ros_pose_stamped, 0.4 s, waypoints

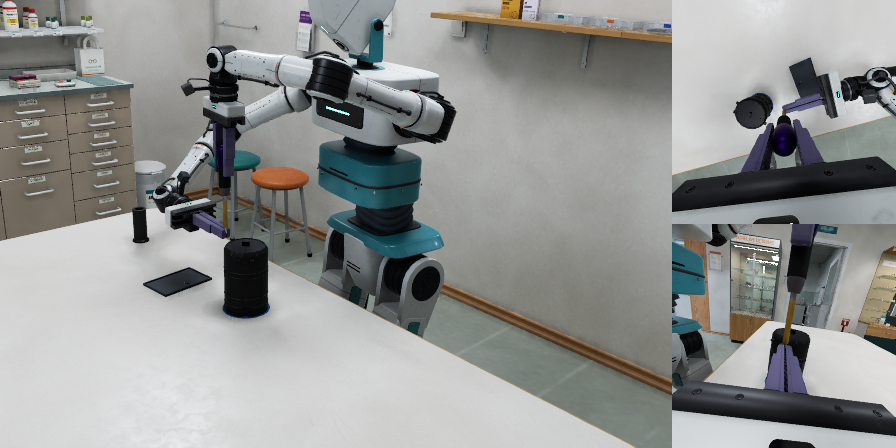R 441 -60 158, -17 98 -7, 98 17 0, 2. L 440 -50 324, 0 0 -100, 0 -100 0, 35. Base. Camera 1179 1447 805, -55 -76 -35, -82 57 4
right_pose: {position: {x: 0.4405, y: -0.0599, z: 0.1579}, orientation: {x: -0.470, y: -0.562, z: -0.438, w: 0.521}}
right_gripper: {position: 0.0018}
left_pose: {position: {x: 0.4400, y: -0.0500, z: 0.3240}, orientation: {x: 1.000, y: -0.001, z: 0.002, w: 0.002}}
left_gripper: {position: 0.0350}
base: {forward: 0.0000, left: 0.0000, turn_left: 0.000}

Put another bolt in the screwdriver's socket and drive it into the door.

right_pose: {position: {x: 0.4405, y: -0.0599, z: 0.1582}, orientation: {x: -0.470, y: -0.562, z: -0.438, w: 0.521}}
right_gripper: {position: 0.0000}
left_pose: {position: {x: 0.4392, y: -0.0498, z: 0.3155}, orientation: {x: 1.000, y: -0.002, z: 0.002, w: 0.003}}
left_gripper: {position: 0.0003}
base: {forward: -0.0001, left: 0.0000, turn_left: 0.000}
